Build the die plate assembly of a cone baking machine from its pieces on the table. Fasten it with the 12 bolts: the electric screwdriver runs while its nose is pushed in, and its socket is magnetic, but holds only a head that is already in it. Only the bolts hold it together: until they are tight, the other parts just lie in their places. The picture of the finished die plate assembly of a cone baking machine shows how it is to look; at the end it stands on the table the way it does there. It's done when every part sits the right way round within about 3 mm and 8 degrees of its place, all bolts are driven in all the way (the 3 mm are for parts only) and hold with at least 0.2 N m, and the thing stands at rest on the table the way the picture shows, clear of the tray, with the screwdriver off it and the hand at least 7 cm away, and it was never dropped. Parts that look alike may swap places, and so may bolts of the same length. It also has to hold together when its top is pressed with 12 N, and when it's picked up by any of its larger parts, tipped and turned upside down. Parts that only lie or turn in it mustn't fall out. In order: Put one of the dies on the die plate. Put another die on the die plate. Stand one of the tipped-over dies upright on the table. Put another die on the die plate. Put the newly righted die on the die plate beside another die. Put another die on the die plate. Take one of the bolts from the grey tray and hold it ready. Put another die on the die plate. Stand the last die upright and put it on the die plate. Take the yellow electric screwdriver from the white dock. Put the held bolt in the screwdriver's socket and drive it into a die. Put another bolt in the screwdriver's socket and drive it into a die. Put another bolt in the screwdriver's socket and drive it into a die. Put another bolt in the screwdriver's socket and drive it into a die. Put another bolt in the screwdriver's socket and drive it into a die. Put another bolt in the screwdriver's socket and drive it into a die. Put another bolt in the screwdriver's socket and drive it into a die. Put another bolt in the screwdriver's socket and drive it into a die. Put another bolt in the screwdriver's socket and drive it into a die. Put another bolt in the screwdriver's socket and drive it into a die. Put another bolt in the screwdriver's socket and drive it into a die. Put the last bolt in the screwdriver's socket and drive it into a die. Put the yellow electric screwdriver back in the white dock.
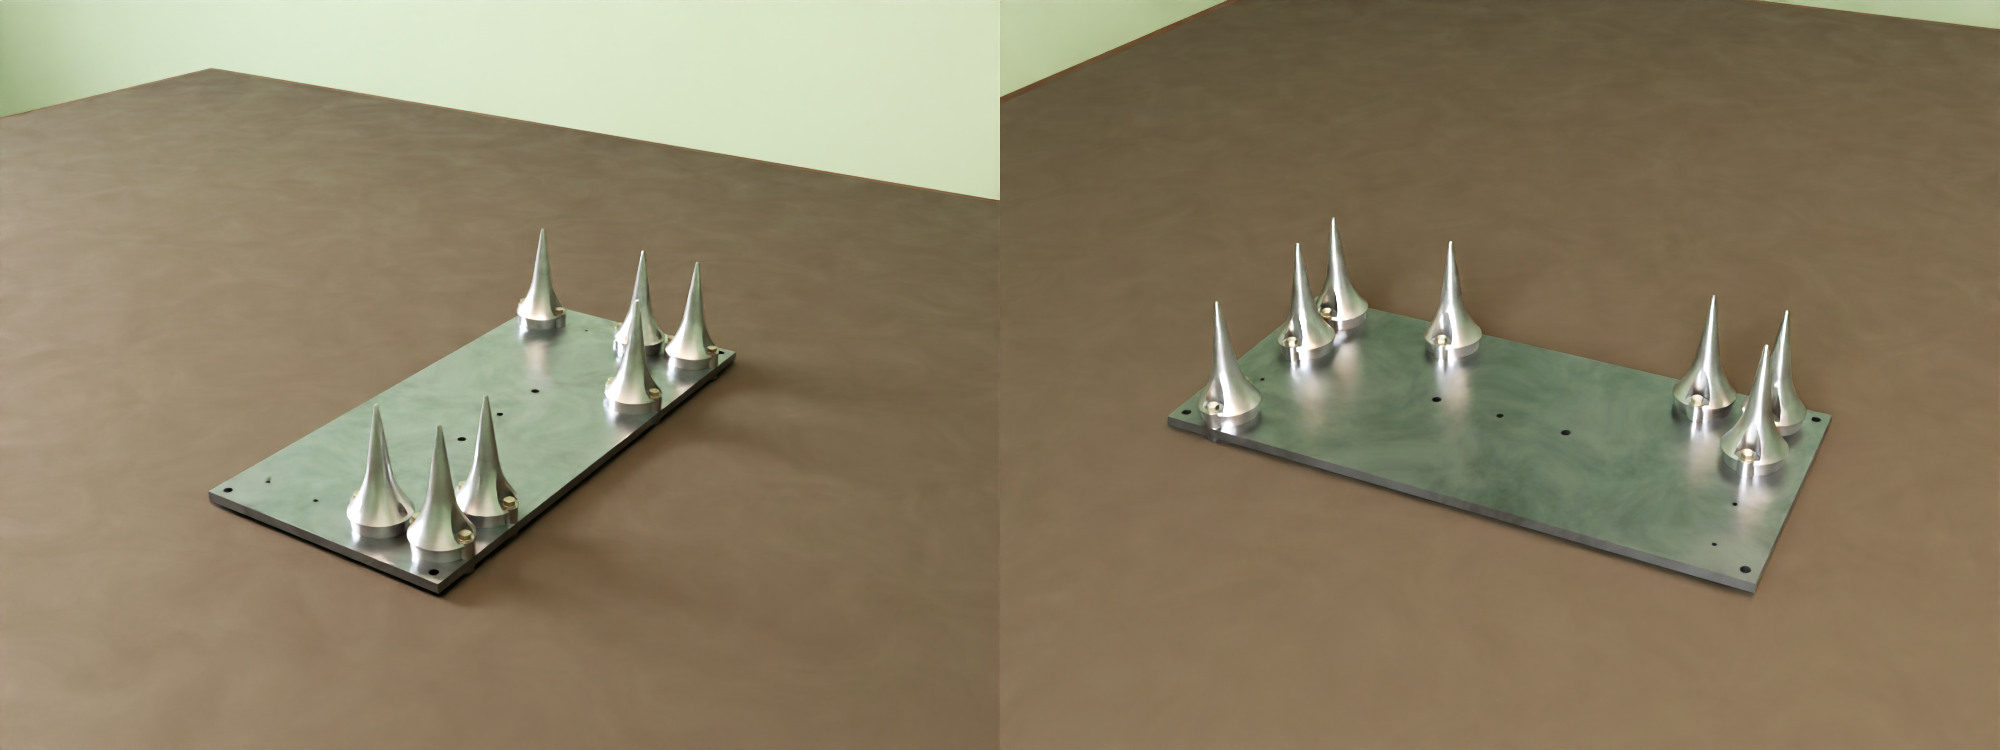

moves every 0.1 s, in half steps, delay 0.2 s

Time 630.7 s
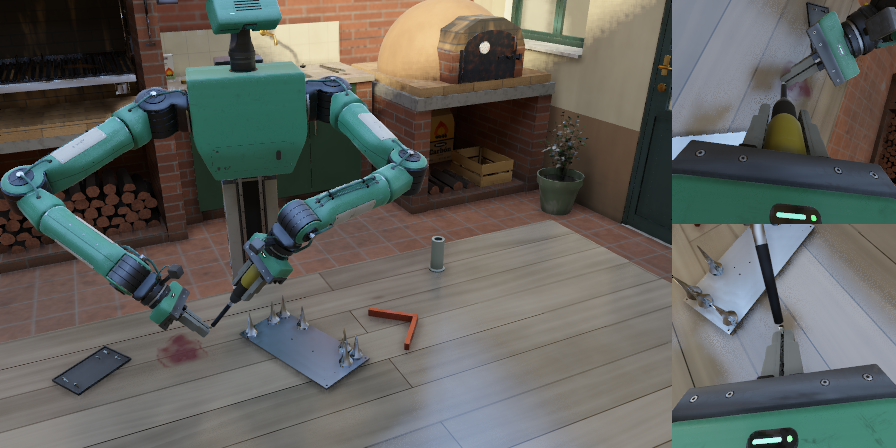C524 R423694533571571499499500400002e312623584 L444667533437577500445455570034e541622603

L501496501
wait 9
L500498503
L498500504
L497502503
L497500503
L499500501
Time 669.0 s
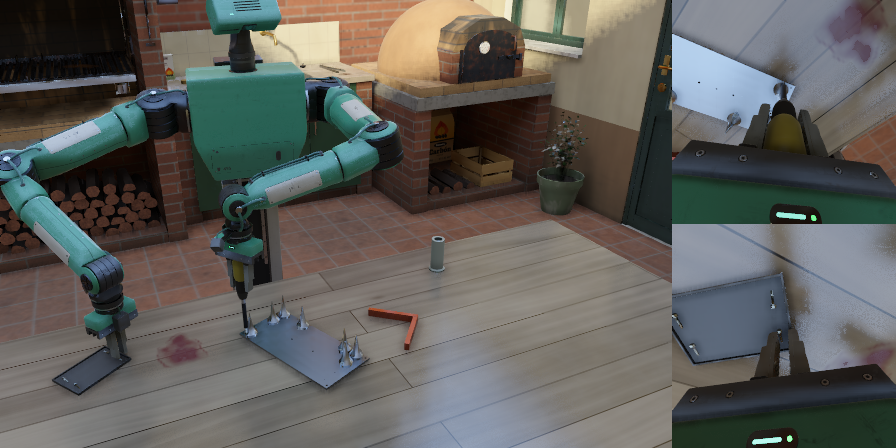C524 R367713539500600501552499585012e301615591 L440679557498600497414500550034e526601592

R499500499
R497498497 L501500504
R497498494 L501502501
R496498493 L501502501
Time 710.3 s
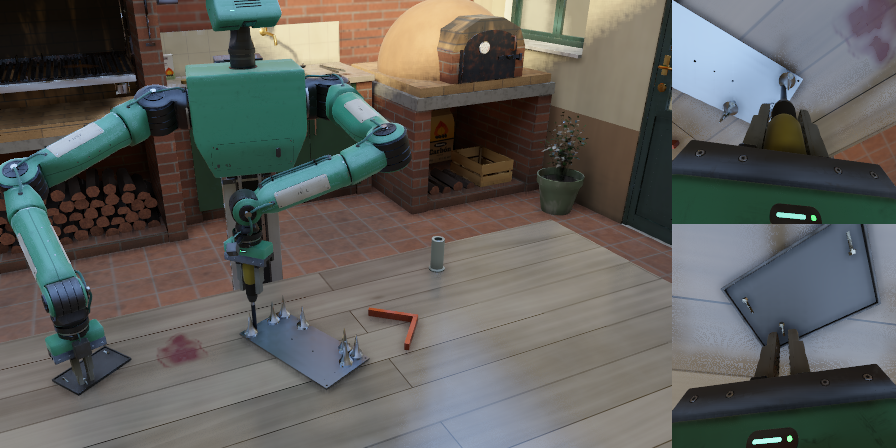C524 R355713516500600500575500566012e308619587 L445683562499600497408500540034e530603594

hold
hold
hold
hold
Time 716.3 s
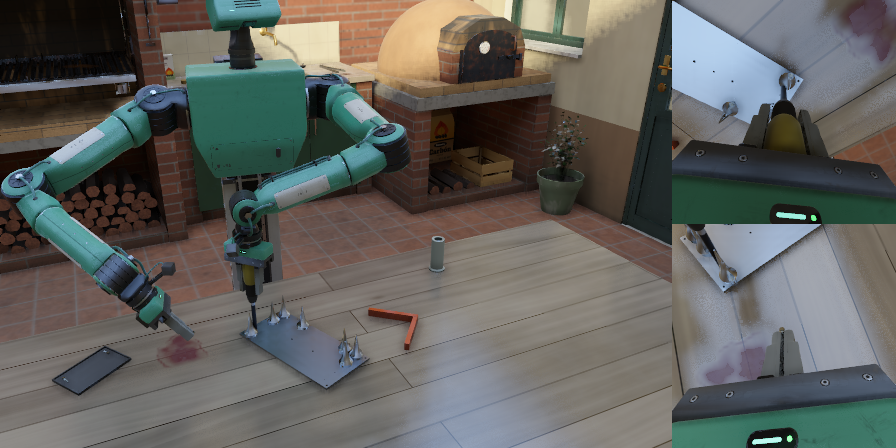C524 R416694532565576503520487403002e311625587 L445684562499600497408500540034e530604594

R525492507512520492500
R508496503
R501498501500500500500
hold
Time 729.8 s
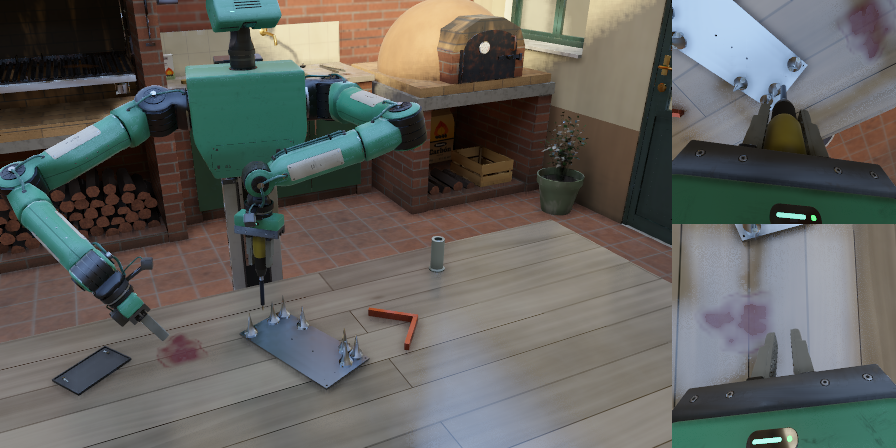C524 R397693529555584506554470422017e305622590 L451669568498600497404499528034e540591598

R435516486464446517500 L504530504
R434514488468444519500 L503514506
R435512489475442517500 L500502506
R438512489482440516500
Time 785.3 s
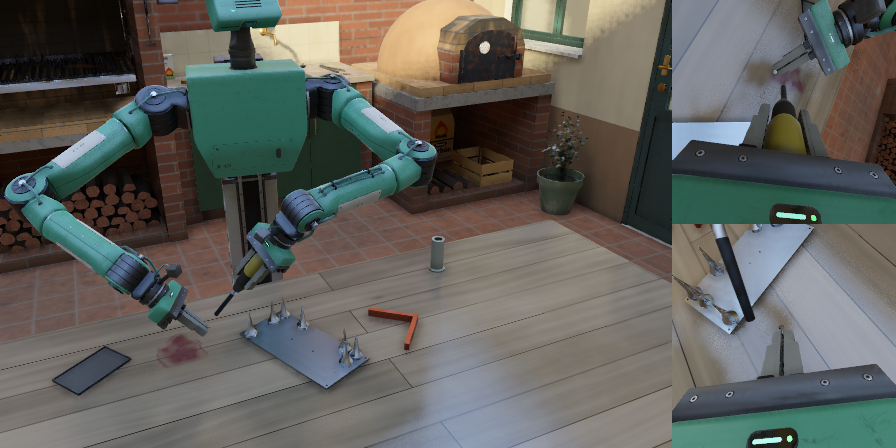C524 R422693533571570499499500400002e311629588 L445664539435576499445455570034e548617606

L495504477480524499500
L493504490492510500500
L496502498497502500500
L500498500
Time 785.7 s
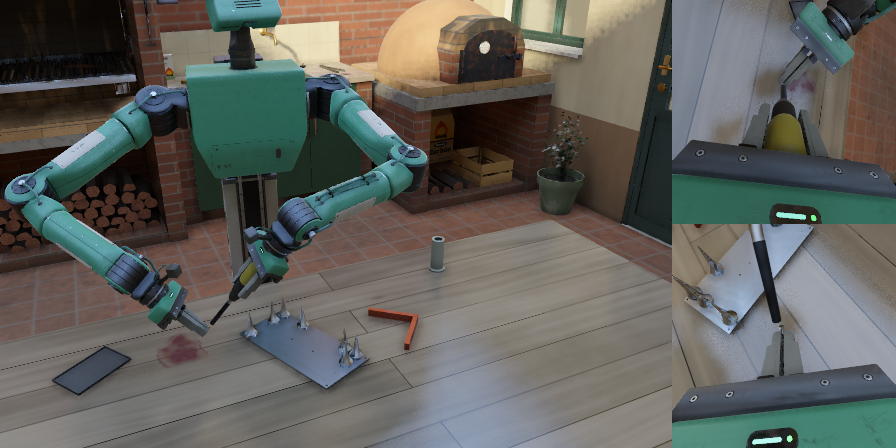C524 R422693533571570499499500400002e311629588 L443665533436576500462468586034e542620603

L501496501499500501500
hold
hold
hold
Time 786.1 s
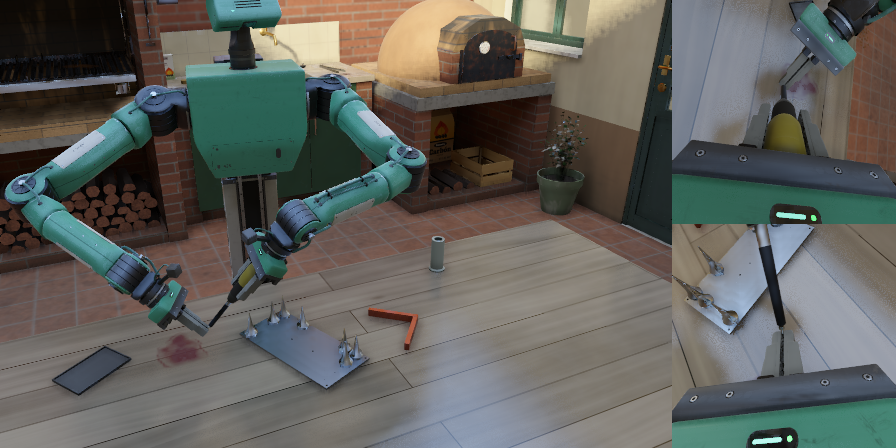C524 R422693533571570499499500400002e311629588 L443666532435576499462468587034e541620602

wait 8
L500498503
L498502504
L498502504
L500500503
L500500503e493496495
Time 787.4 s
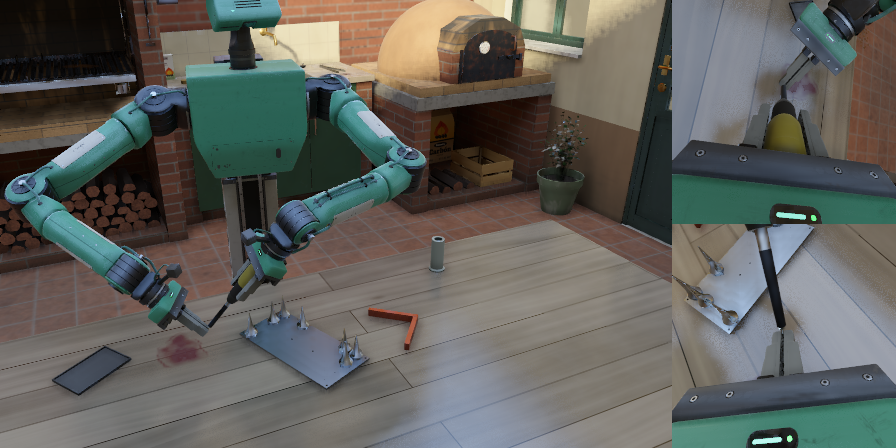C524 R422693533571570499499500400002e311629588 L442666532435576499462468587034e540620602

L498500504
L500498503503496500500
L500498503507490499500
L500498503500498500500
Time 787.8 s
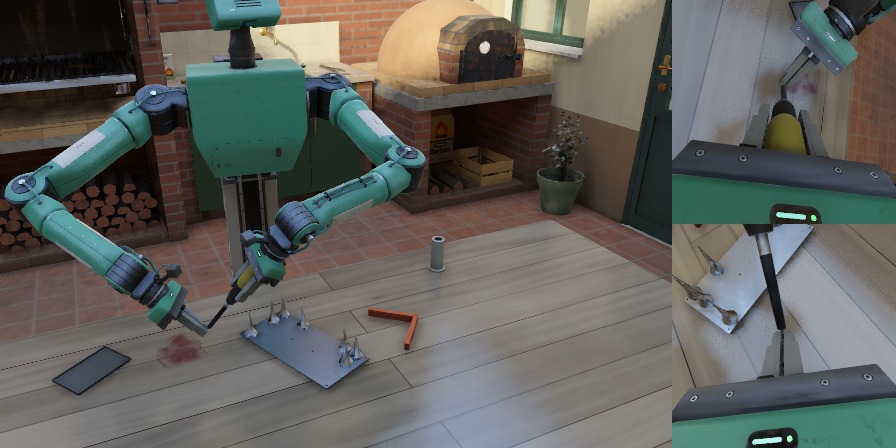C524 R422693533571570499499500400002e311629588 L442667532435576499461468587034e540620602

L498498504487516501500
hold
L501496504500498500500
L503496503504492502500
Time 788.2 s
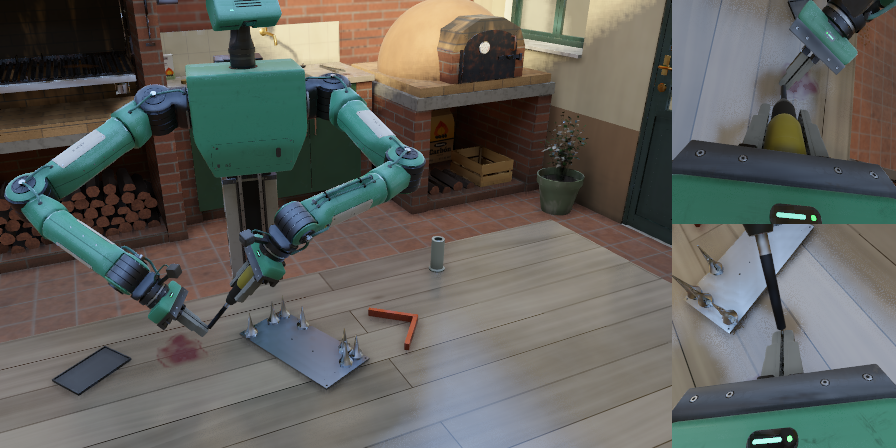C524 R422693533571571499499500400001e311629588 L442667532436577500465471589034e540620602

L503496503
hold
L500496503500500500500
hold
hold
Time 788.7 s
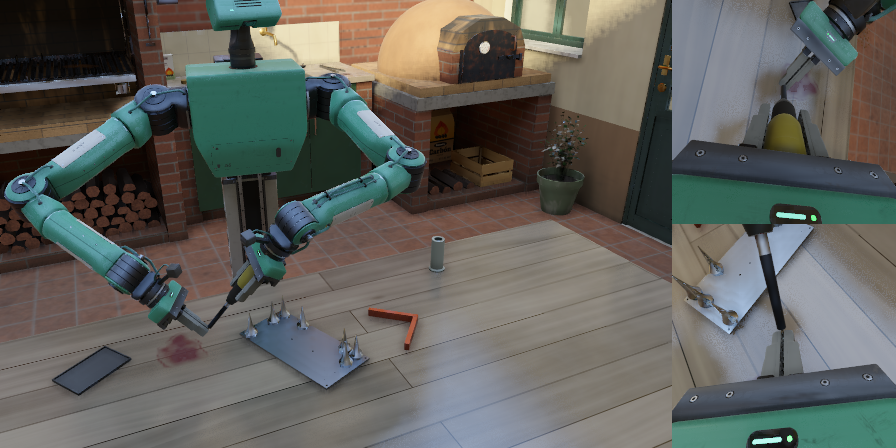C524 R422693533571570499499500400002e311629588 L442667533435576499462469587034e540620602

hold
L503496503
hold
hold
hold
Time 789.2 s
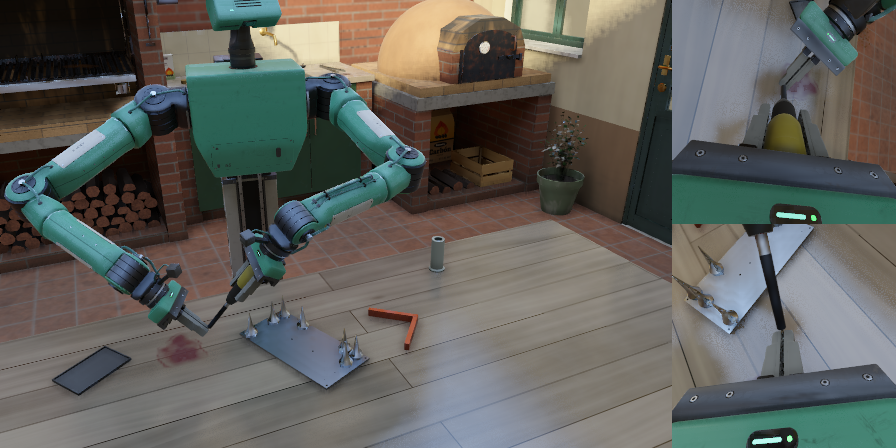C524 R422693533571570499499500400002e311629588 L442667533436577499462469587034e540620602

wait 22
L498496504
hold
hold
L499496501
L500498500
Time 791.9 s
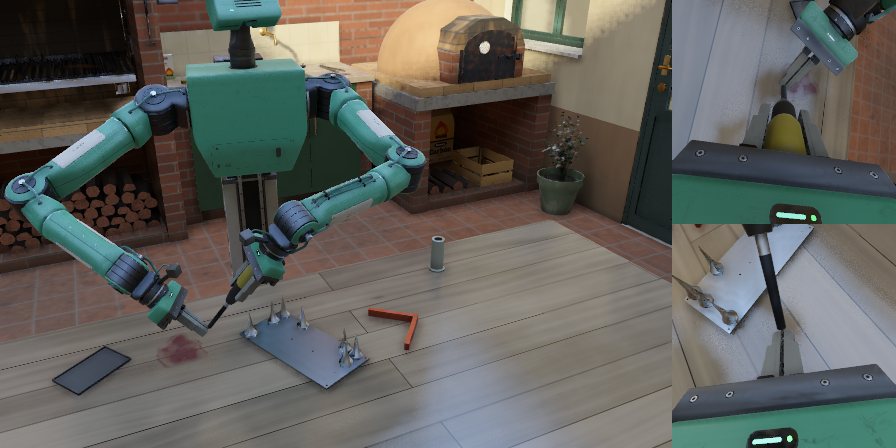C524 R422693533571570499499500400002e311629588 L442667533436577499461469587034e540620602

R503496503 L501498501500500503500
L503498503
L504498504
L503498506
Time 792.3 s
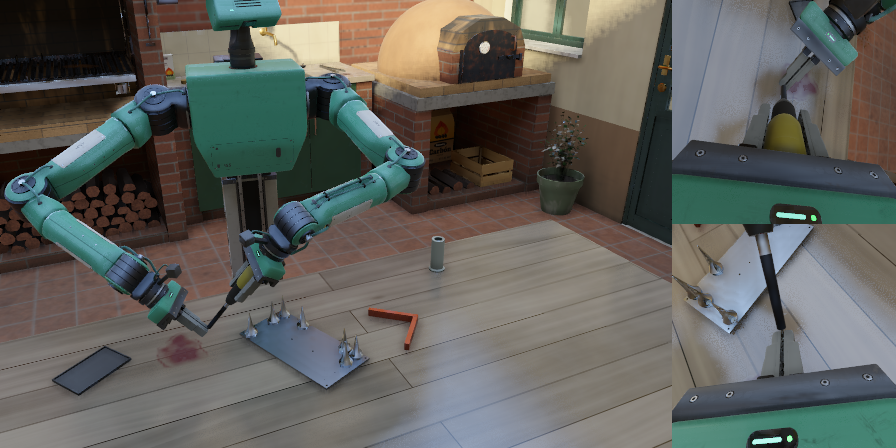C524 R422693533571571499498500400002e311629588 L442667532436576500462468587034e540620602

hold
L500498506
hold
L498496504
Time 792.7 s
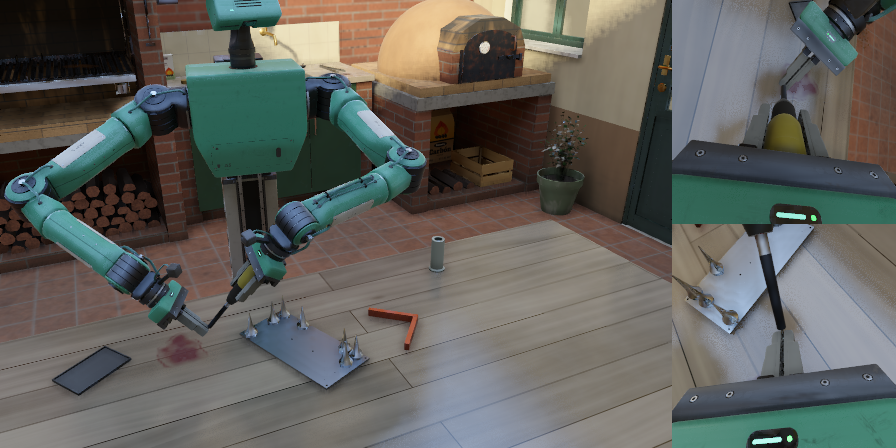C524 R422693533571571499499500400002e311629588 L442667533435576499462469587034e540620603

L500496503503498500500
L500498503511490500500
L501500501514484501500
L500500503513484502500
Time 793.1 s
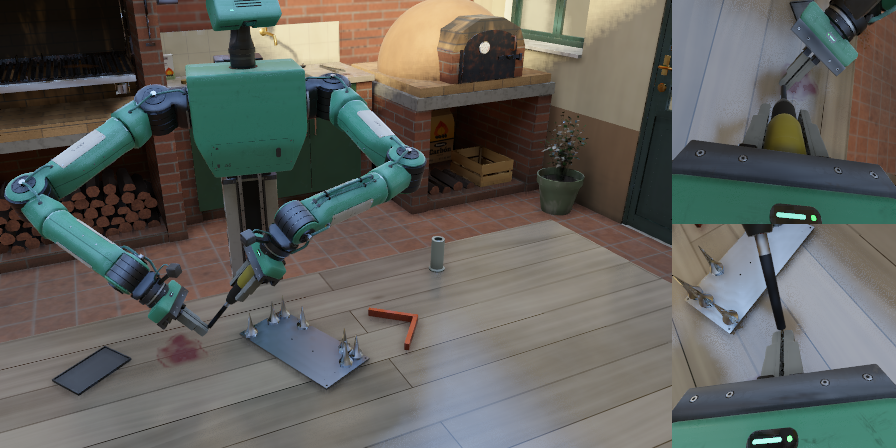C524 R422693533571570499499500400002e311629588 L442667533436576499460467586034e540620602

L500500503506494500500
L498498504492512500500
L498498504480524499500e494500497
L498498504476530500500
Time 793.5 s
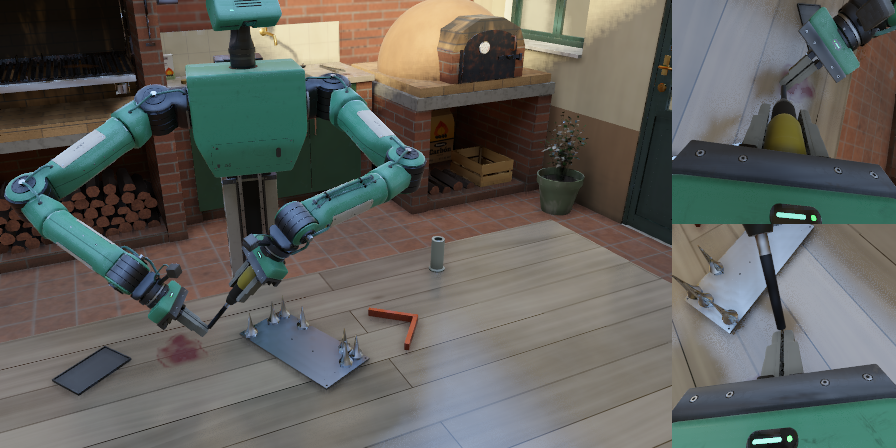C524 R422693533571571499499500400002e311629588 L442667532436576499456464582034e540620602

L500498506479528501500
L498498504487516501500
L500498503499502501500
L500498503513486502500
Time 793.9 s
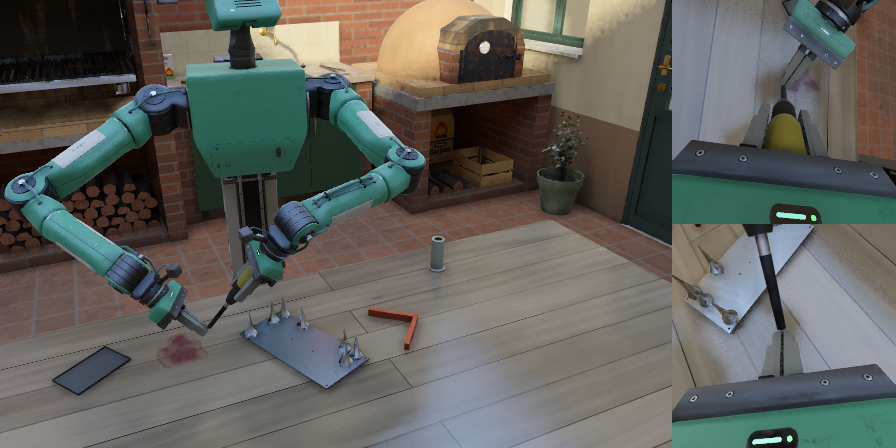C524 R422693533571571499499500400001e311629588 L442667533435576499471476593034e540621602

L501498504517478501500
L501496504511486500500
hold
L500498503
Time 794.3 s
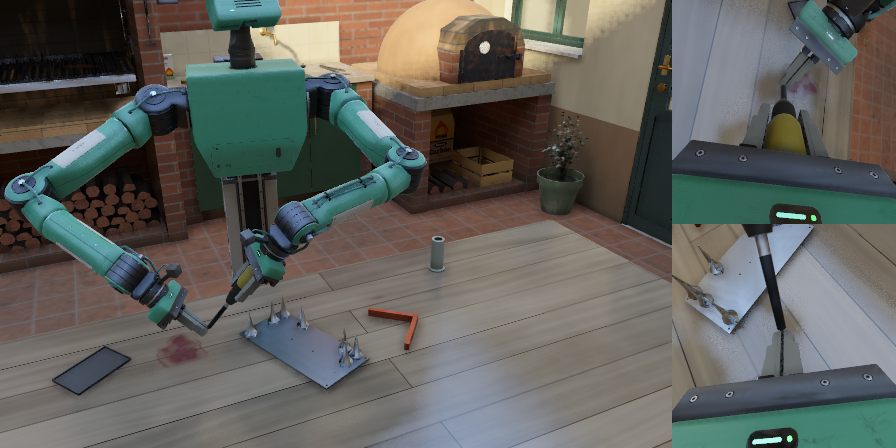C524 R422693533571571499499500400002e311629588 L442667533435576499462469587034e540620603

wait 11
L501496504
L503494503
hold
hold
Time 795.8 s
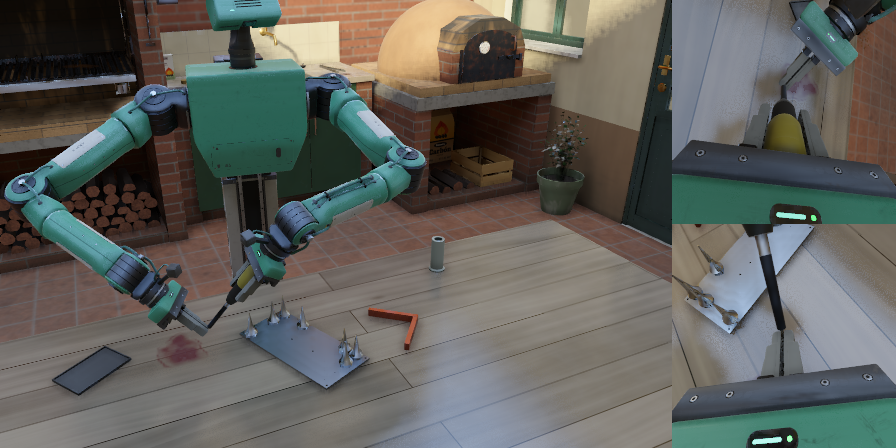C524 R422693533571570499499500400002e311629588 L442667533435576499461468587034e540620603

hold
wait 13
L501496504
L497496506
hold
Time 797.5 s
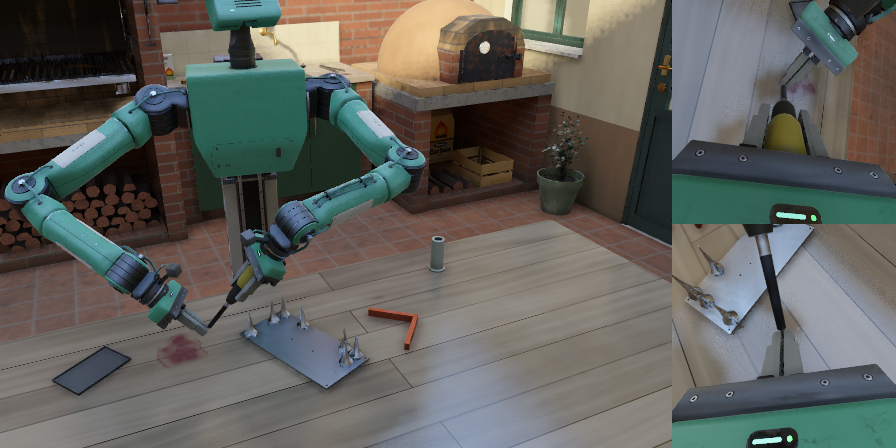C524 R422693533571570499499500400002e311629588 L442667533435576499462468587034e540620602

L498496504
L501496501
L503498500
hold
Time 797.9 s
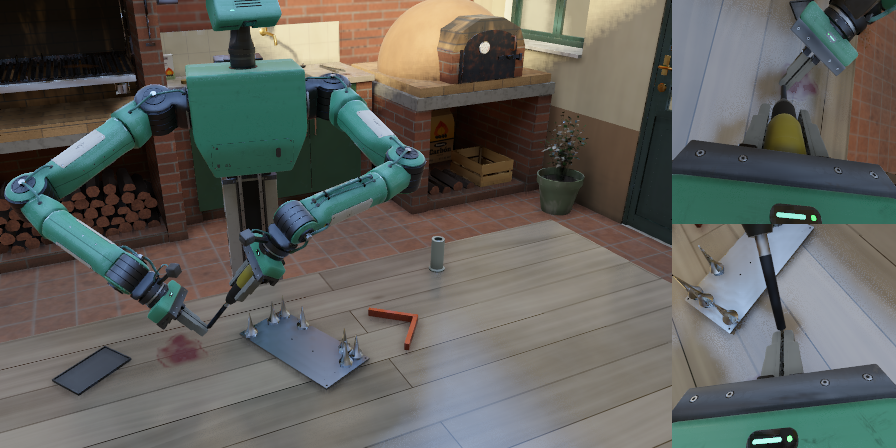C524 R422693533571570499499500400002e311629588 L441667533436577499461469587034e540620602

L503498503
L503498506
L501498507
L501498507
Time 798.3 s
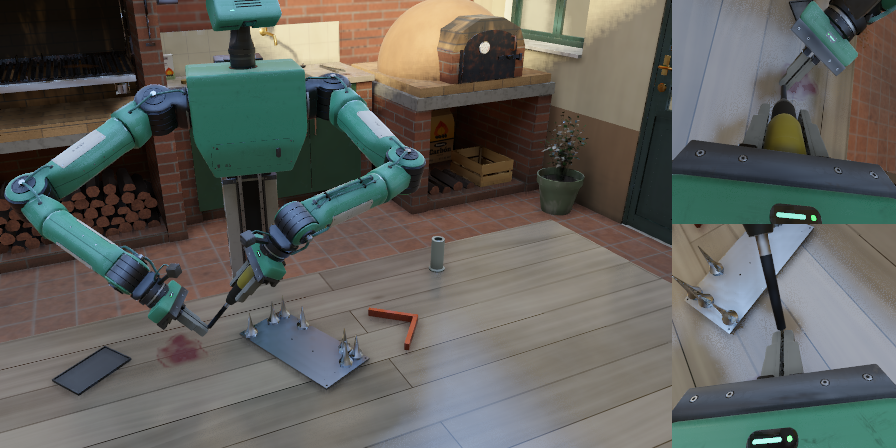C524 R422693533571570499499500400002e311629588 L442667532435576499462468587034e540620602

L498496507
hold
L498496504
L500496503496510501500
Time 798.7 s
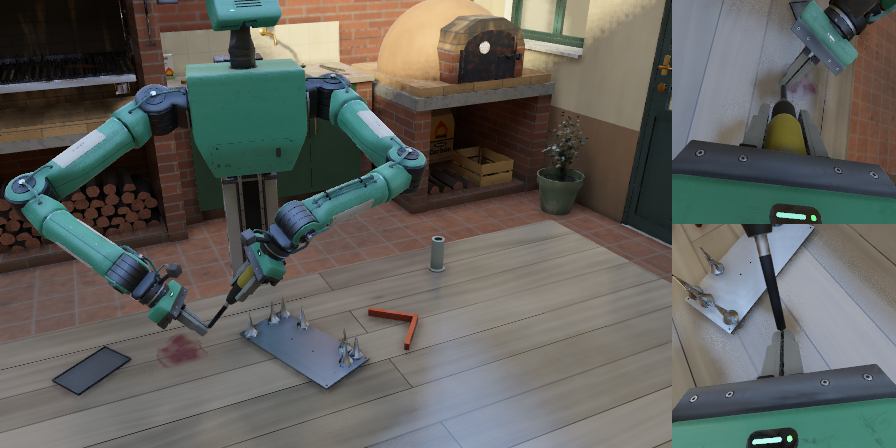C524 R422693533571570499499500400002e311629588 L442667533436576498461469587034e541620603

L500498503490518501500
L500500503487518501500e493502495
L498500504490514501500
L498498504501500501500
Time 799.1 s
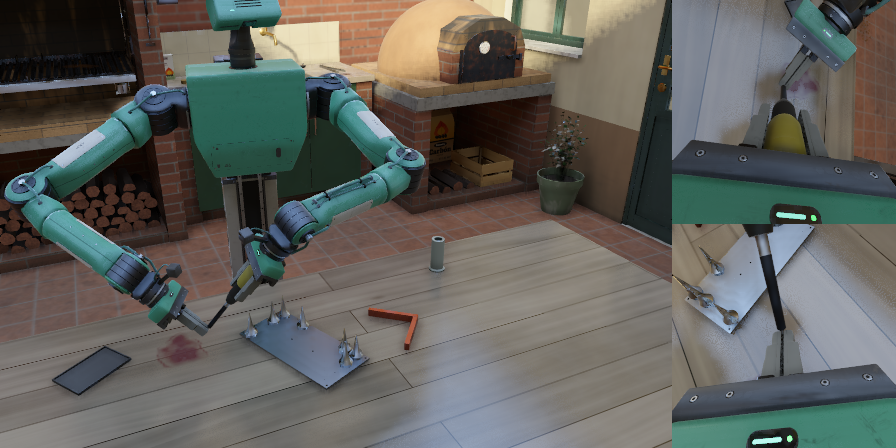C524 R422693533571571499499500400001e311629588 L442667533435576500468474591034e540621602

L498498504514484501500
L498498504523474501500
L500498503525470501500
L501498504518478502500
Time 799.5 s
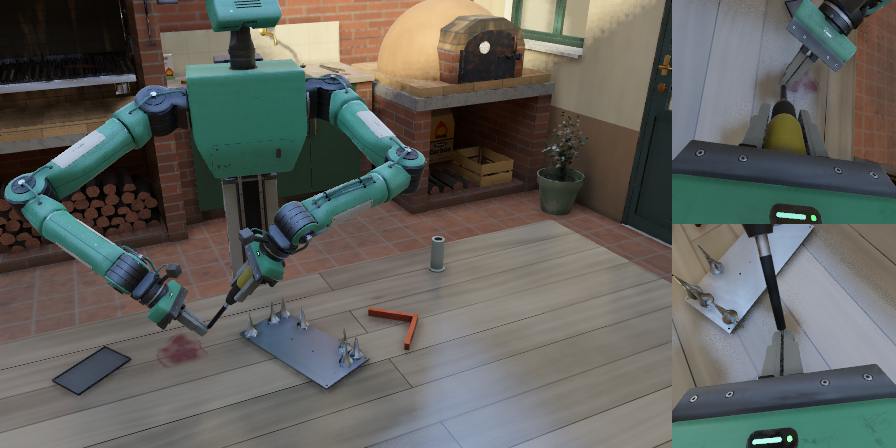C524 R422693533571571499499500400001e311629588 L441667533436576499464470588034e540620602

L500498506508490500500
L500496506497506500500
L500496503484520501500
L500496503486520502500
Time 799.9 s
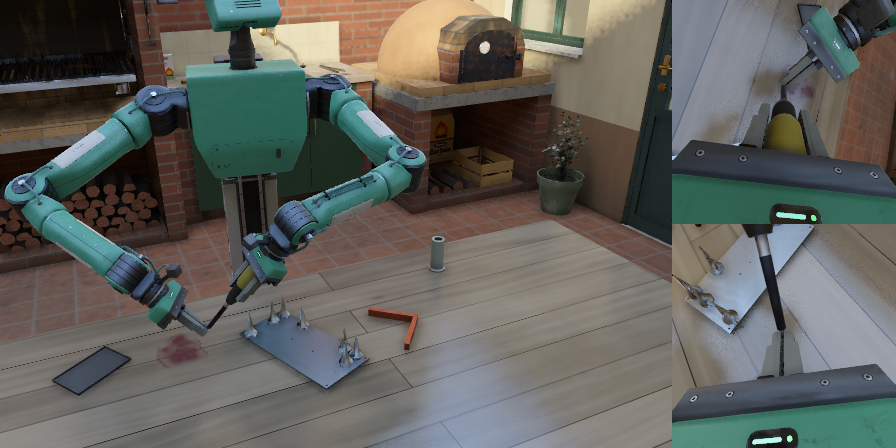C524 R422693533571571499499500400002e311629588 L442667533436577499453462580034e541620602

hold
hold
hold
hold
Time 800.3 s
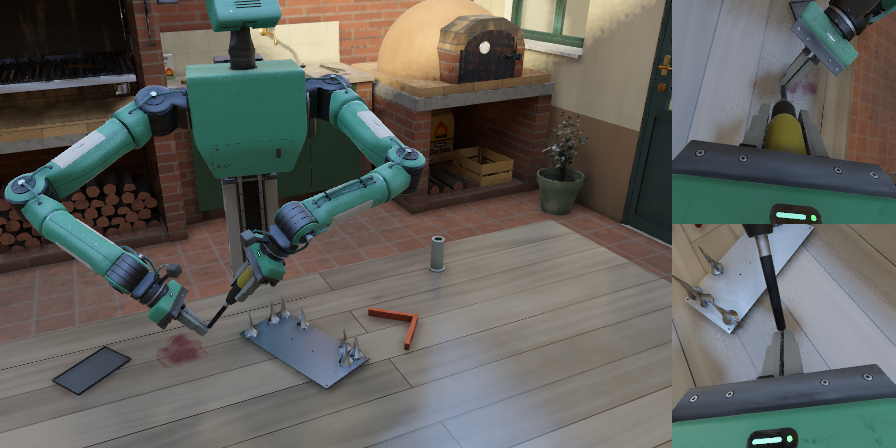C524 R422693533571570499499500400002e311629588 L442667533435576499461468587034e540621602

hold
hold
hold
hold
hold
hold
hold
hold
hold
L501496504
L503494503
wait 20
R501500501500500500514
R501500501500500500512
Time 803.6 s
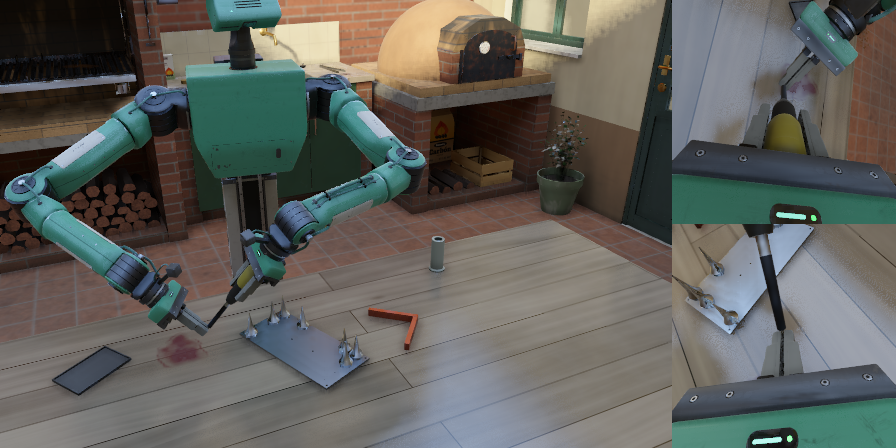C524 R422693533571570499499500400002e311629588 L442667533435576499462468587034e540621602

hold
hold
hold
hold
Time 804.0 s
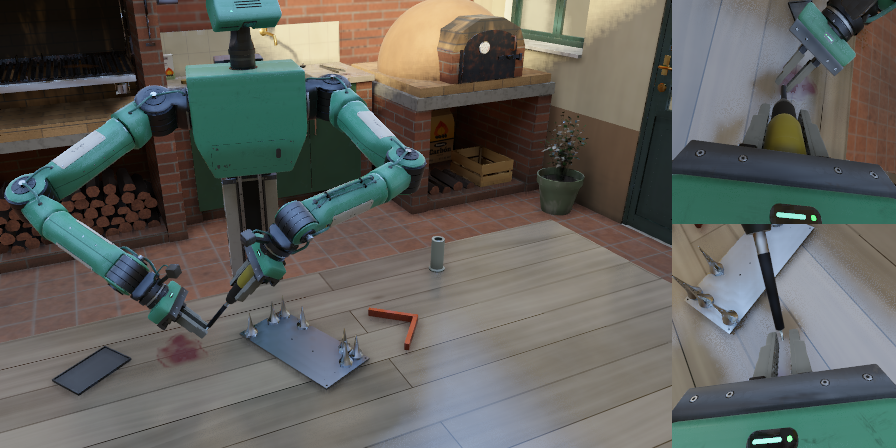C524 R422693533571570499499500400014e311629588 L442667533435576500462468587034e540621602

R500496503 L503496503499500499500
R497494503 L503494503
R494490503 L507490505
R494488503e499488496 L519480512e515488505
R490486504 L529472525500500497500
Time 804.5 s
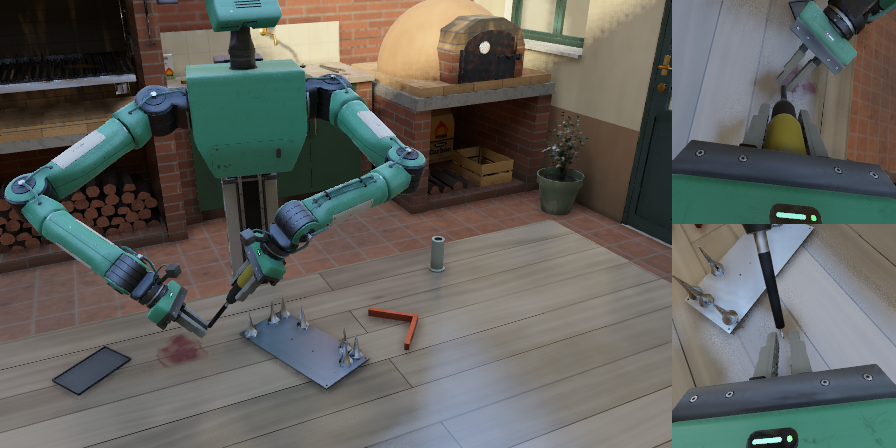C524 R422693533571570499499500400014e311629588 L442666533436577499462468587034e540620602

R474478502 L536480551499500484500
R457476501498498504500 L535494574500500470500
R443482501494492514500 L535500588500500465500e534446510
R432490497489484524500 L535502593501500463500
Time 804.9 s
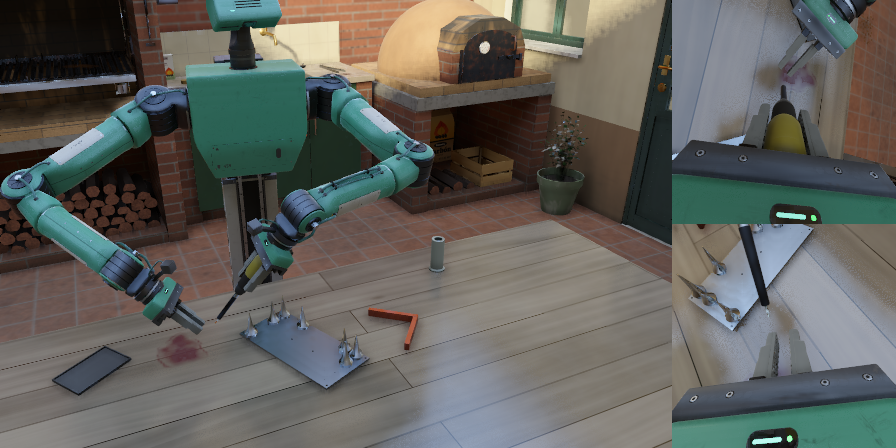C524 R419690533571570499499500400014e308626589 L447663538440580499460471587034e547616605

R424494494486478532500 L536504595501500463500
R415496491484476539500 L537504596501500463500
R407494491483474540500 L539502598501500463500e510454502
R404494491486472540500e489470502 L537504599501500463500
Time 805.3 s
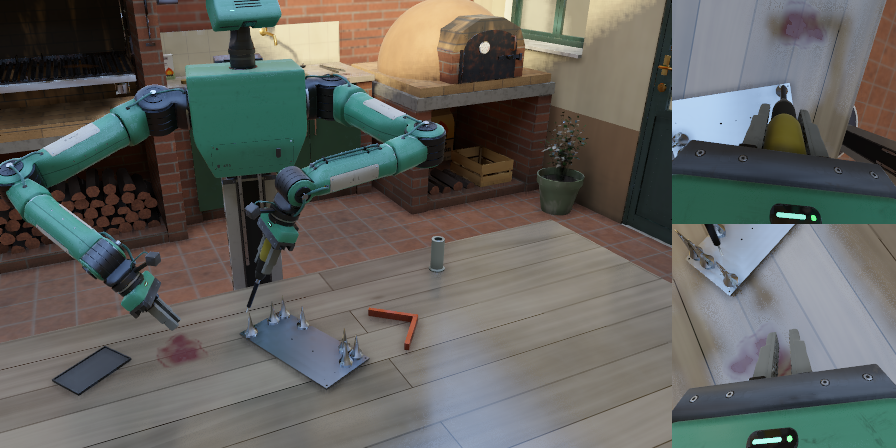C524 R404687532559581501510494401014e303619591 L455664558464593498453483587034e554604607

R404494491489472541500 L531514589501500466500e495474494
R404492488491470541500e499472496 L524526570500502473500
R404496488494470541500 L514546542502502485500
R411490487494472538500 L504548516
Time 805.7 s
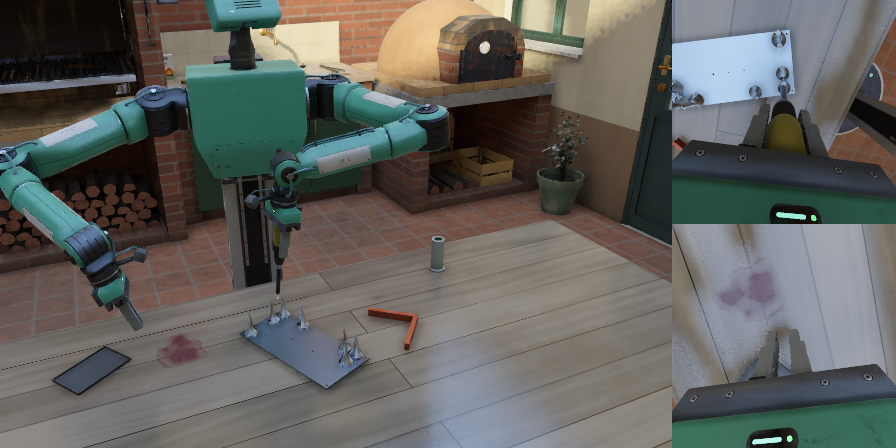C524 R383686530532595500533489406014e300613593 L463666578490599498450497587034e555595608

R428498493496478531500 L501546504
R452496495496484523500 L499526499
R477496499498492513500
L500500503
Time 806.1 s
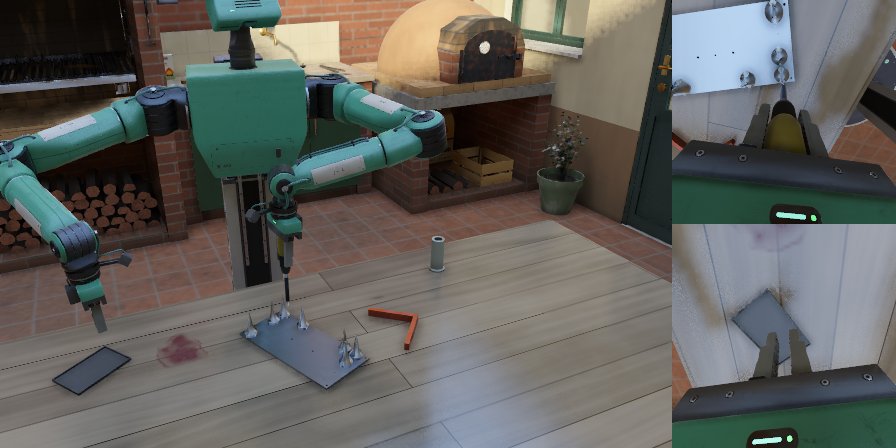C524 R364686527506600501553498415014e298609593 L464676582497600499451499587034e554599606

R500498503
hold
hold
hold
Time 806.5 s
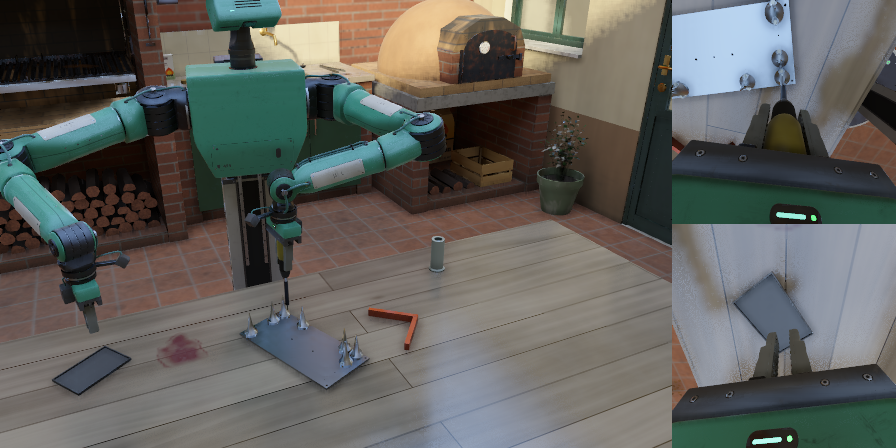C524 R360686527500600500556500417014e298608593 L464678582497600499451499587034e553601606

hold
hold
hold
hold
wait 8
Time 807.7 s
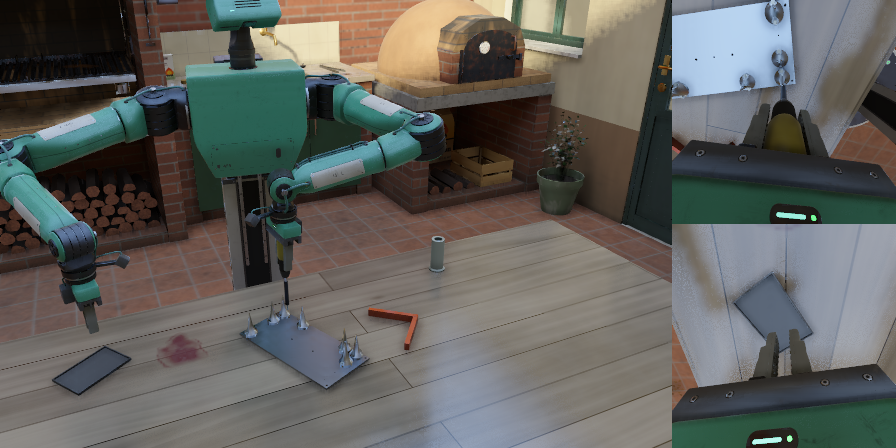C524 R360686527500600500556500417014e298608593 L464678582497600499451499587034e553600606

hold
hold
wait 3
L501498501
L501498499
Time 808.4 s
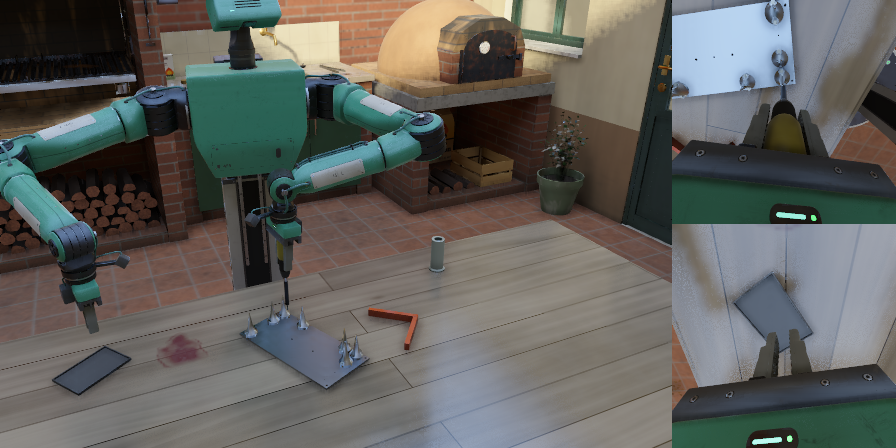C524 R360686527500600500556500417014e298608593 L464678582497600499451499587034e553600606

L503500500
hold
hold
L500498503
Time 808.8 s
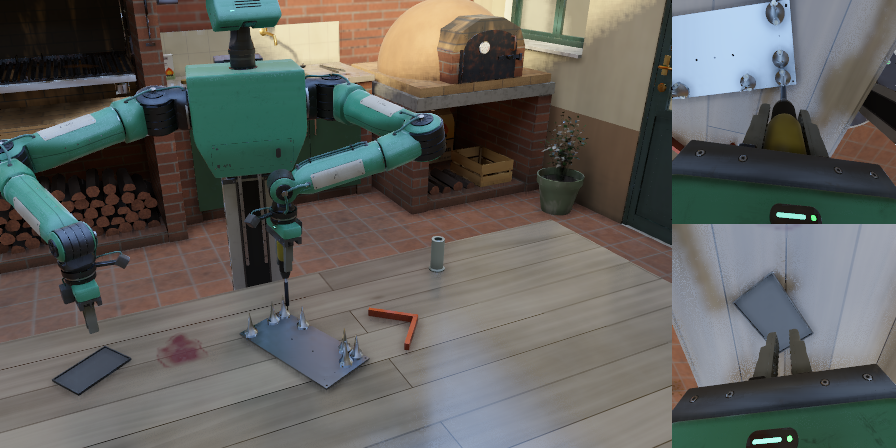C524 R360686527500600500556500417014e298608593 L464678582497600499451499587034e553601606

L500500503
L503502503
L503504503
L501502501
L501500501
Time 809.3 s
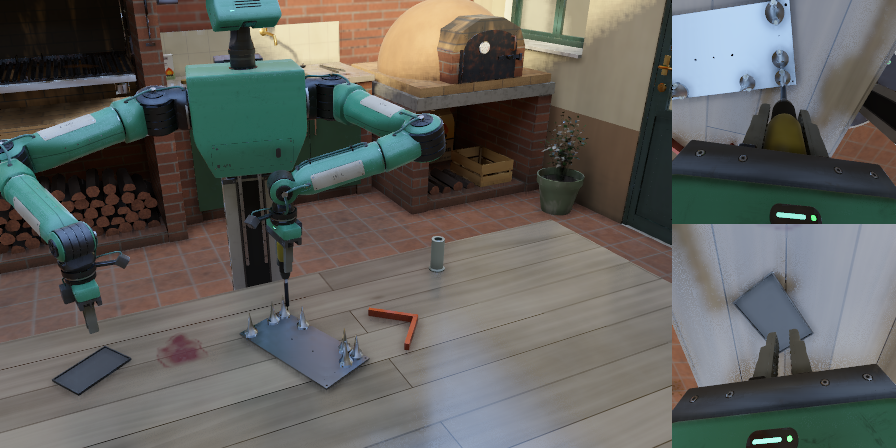C524 R360686527500600500556500417014e298608593 L464679582497600499451499587034e553601606

L501498501499500499500
hold
hold
hold
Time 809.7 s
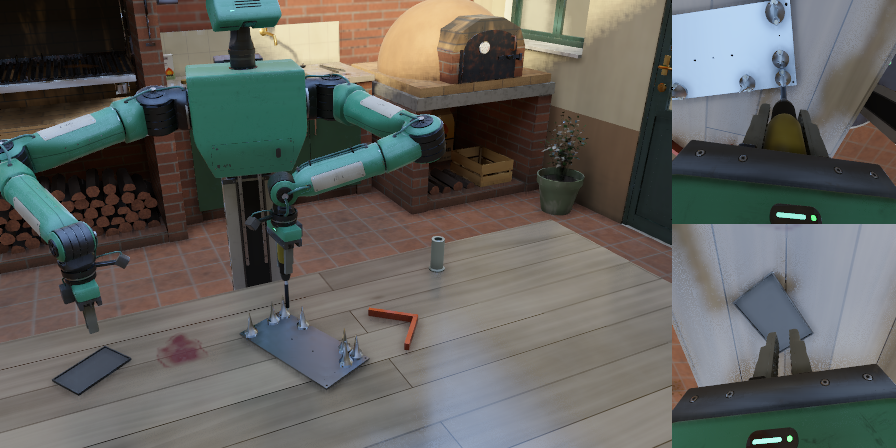C524 R360686527500600500556500417014e298608593 L464680582497600499451500587034e553602606

hold
L501498504
L501504504
L500506503
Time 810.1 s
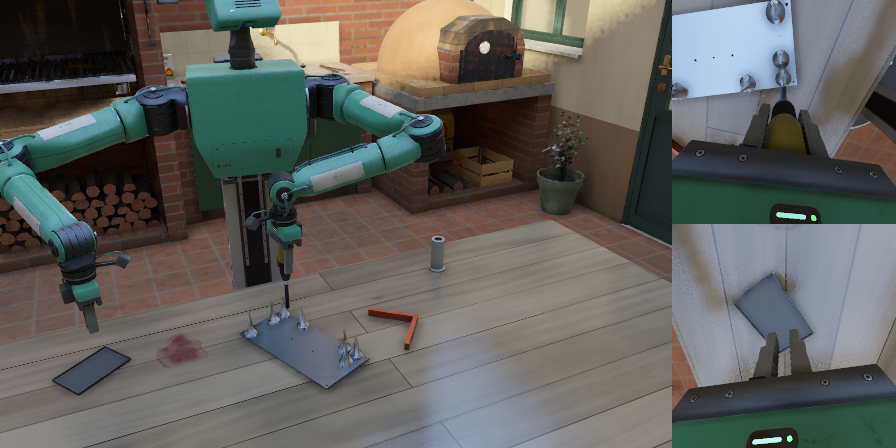C524 R360686527500600500556500417014e298608593 L464680582497600499451500587034e553602606

L500508503
L501508504
L501508504
L503512503
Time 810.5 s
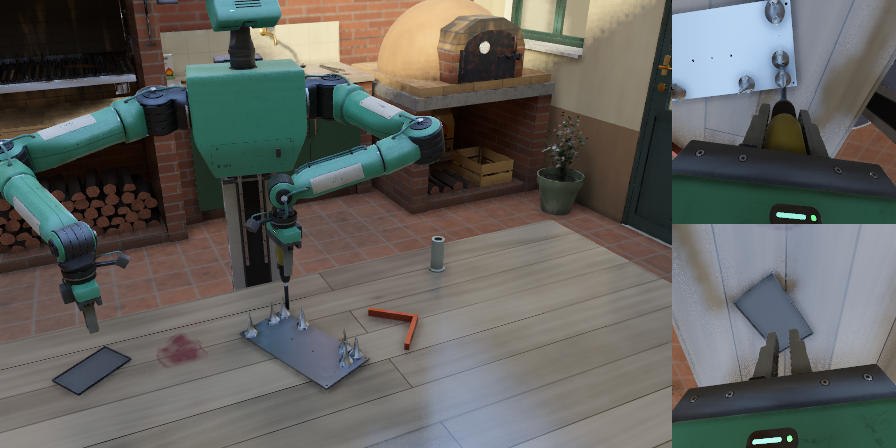C524 R360686527500600500556500417014e298608593 L464681582497600498451500587034e553603606

L501512501
L501510501
hold
hold
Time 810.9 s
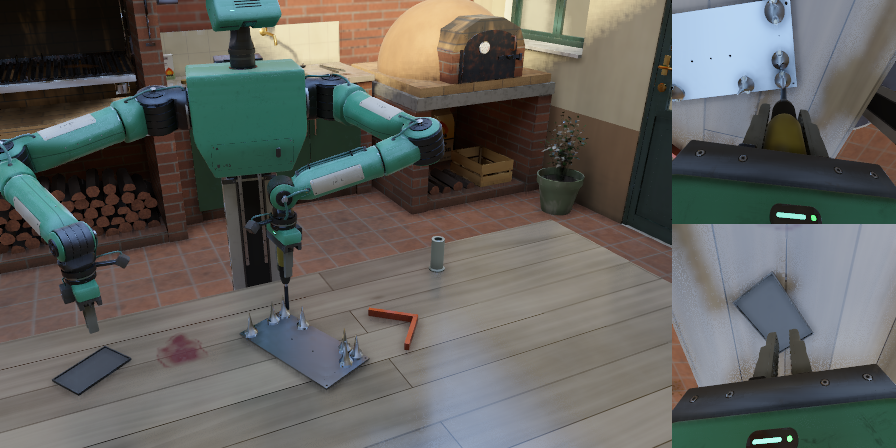C524 R360686527500600500556500417014e298608593 L464682582497600498451500587034e553603606

hold
hold
L503508503
hold
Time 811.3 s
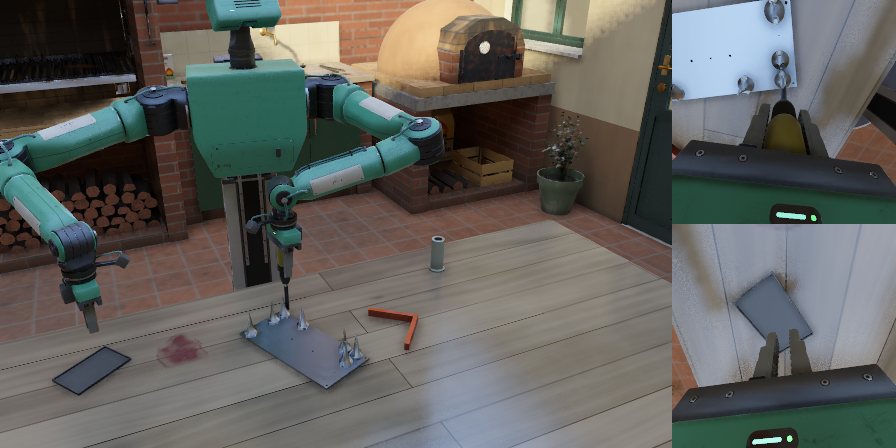C524 R360686527500600500556500417014e298608593 L464682582497600499451500587034e552603606

L503508503
hold
hold
hold
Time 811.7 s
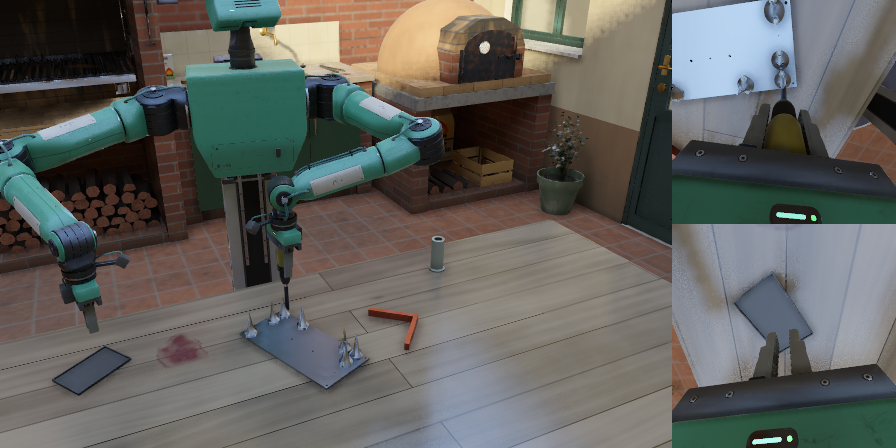C524 R360686527500600500556500417014e298608593 L464683582497600499451500587034e552604606

hold
hold
hold
hold
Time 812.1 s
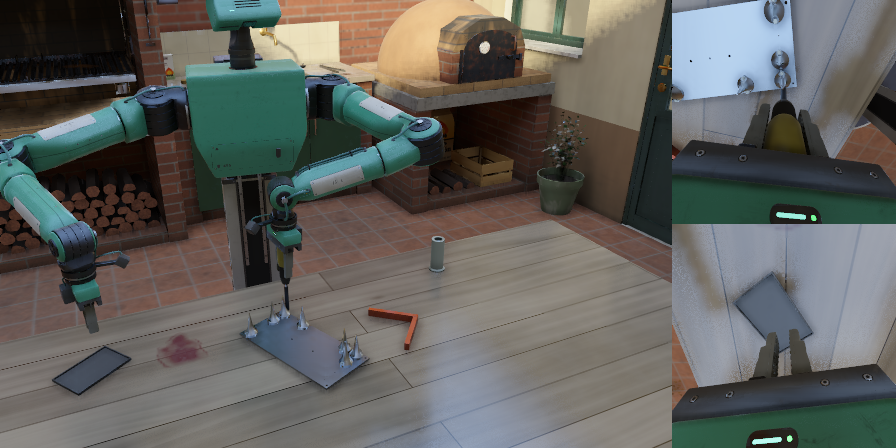C524 R360686527500600500556500417014e298608593 L464683582497600499451499587034e552604606

hold
hold
hold
L503508503
